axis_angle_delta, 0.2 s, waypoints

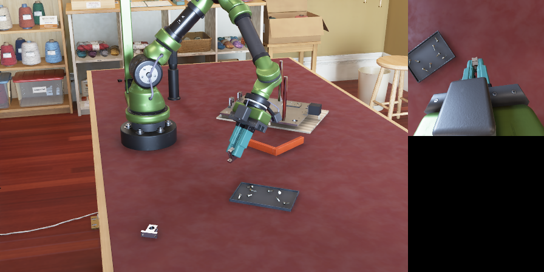R 192 -280 61, -49 -27 -83, -52 85 4, 11. Camera -162 -1522 617, 20 91 -37, 98 -22 -1

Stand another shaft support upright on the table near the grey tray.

position: -1.9 -0.1 -3.4; rotation: -0.66 0.73 -0.14 10.2; gripper: 0.6
